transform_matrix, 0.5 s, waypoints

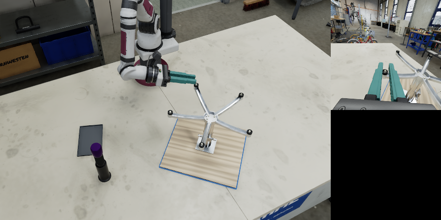R 330 31 233, 38 90 -22, 93 -38 3, 14. Camera 1041 -421 1014, -59 28 -75, 43 90 0
matrix: 0.058 0.925 0.375 0.330 0.211 -0.379 0.901 0.031 0.976 0.027 -0.218 0.233; gripper: 0.014

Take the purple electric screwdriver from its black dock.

matrix: 0.085 0.891 0.446 0.334 0.207 -0.453 0.867 0.001 0.975 0.018 -0.223 0.256
